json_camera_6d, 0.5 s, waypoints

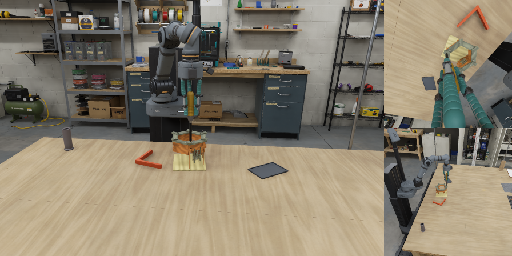R -6 -68 1177, 0 95 31, -92 -12 37, 30. Base. Camera 595, 0 -94 -33
{"arm": {"position": [-0.006, -0.068, 1.177], "rotation": [-0.393, 0.285, -0.874, -0.919, -0.123, 0.374], "gripper": 0.030}, "base": [0.000, 0.000, 0.000]}

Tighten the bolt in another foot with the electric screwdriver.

{"arm": {"position": [-0.006, -0.062, 1.178], "rotation": [-0.393, 0.287, -0.874, -0.920, -0.125, 0.372], "gripper": 0.020}, "base": [0.000, 0.000, 0.000]}
